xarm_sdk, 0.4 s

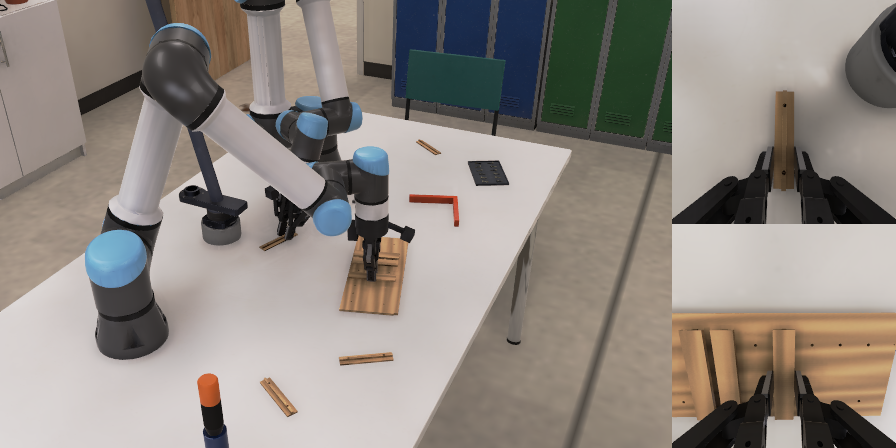R 437 -18 38, 2 0 -100, 30 -95 1, 22. L 158 64 27, -12 -35 -93, -95 32 1, 22. Camera 1014 -1300 1013, -40 76 -52, 89 45 -2
right.set_servo_cartesian([436.8, -18.0, 38.3, 179.7, -0.9, 17.6])
right.set_gripper_position(219)
left.set_servo_cartesian([157.9, 63.9, 27.4, 179.7, -21.6, -108.8])
left.set_gripper_position(214)

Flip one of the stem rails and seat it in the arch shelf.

right.set_servo_cartesian([429.0, -17.8, 37.8, 180.1, -0.6, 3.2])
right.set_gripper_position(171)
left.set_gripper_position(167)
